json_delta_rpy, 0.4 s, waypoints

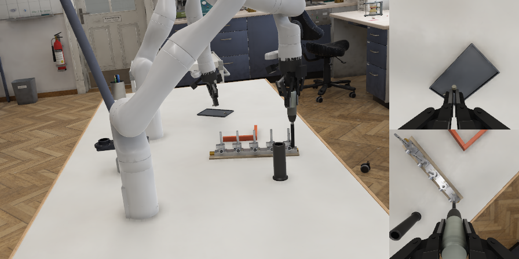R 570 -27 199, 0 0 -100, 77 64 0, 32. L 351 552 68, 16 2 -99, -15 99 0, 3. Camera 217 -1520 623, 1 95 -31, 99 -4 -10

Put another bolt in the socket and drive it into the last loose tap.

{"right": {"position": {"x": -0.1, "y": -0.9, "z": -8.6}, "rotation": {"roll": 0.3, "pitch": -0.1, "yaw": 0.0}, "grip": 0.26}, "left": {"grip": 0.00}}
